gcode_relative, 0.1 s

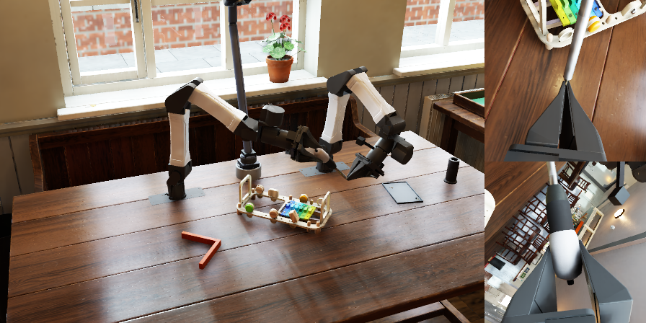R 348 120 218, 62 76 -17, -52 56 64, 34. L 329 243 107, 7 -68 -73, -99 -14 4, 2. Camera 1708 -642 952, -84 30 -44, 34 94 -1

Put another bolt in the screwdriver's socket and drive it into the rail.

T1 G91 G1 X0.2 Y0.1 Z0.7 A-0.2 B1.9 C-1.8 S24.0
T2 G91 G1 X-0.4 Y0.3 Z1.4 A2.1 B-1.9 C2.0 S0.0
